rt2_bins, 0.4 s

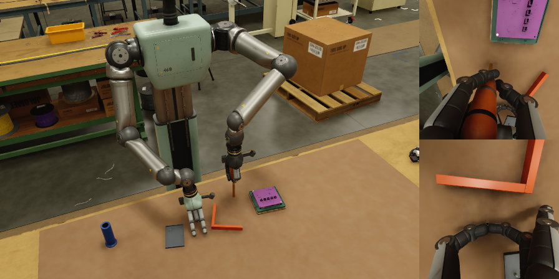R 491 -73 7, 10 13 -99, 96 -26 6, 0, tips 0 -9 128, 23 92 138, 0 5 130, -23 95 136. L 434 120 133, -6 0 -100, 99 -14 -6, 22, tips 0 18 145, 23 8 142, 0 -21 148, -23 8 141. Base. Camera 1501 -323 1190, -77 25 -59, 34 94 -5

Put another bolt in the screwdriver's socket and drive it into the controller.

0 127 127 140 128 128 130 255 128 128 128 128 124 130 128 128 128 128 120 132 128 128 128 128 128 128 241 128 128 128 128 127 128 128 128 128 128 128 128 128 128 128
